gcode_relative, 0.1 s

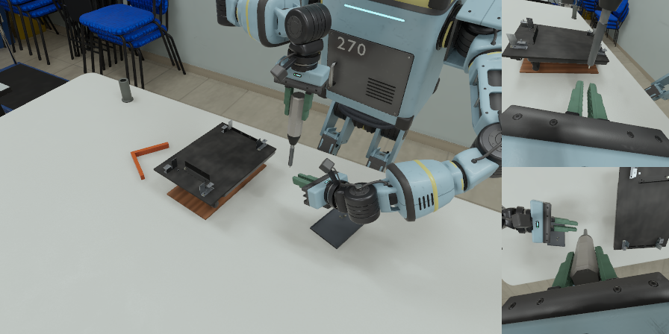R 462 1 345, 0 1 -100, 18 -98 -1, 33. L 471 42 154, -23 -89 -38, -97 25 0, 9. Base. Camera 1107 371 826, -59 -46 -67, -63 77 3

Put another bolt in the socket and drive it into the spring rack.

T1 G91 G1 X-0.2 Y-0.2 Z-0.4 A0.0 B0.0 C0.0 S1.0
T2 G91 G1 X-0.4 Y0.5 Z0.2 A0.2 B0.2 C0.2 S9.5
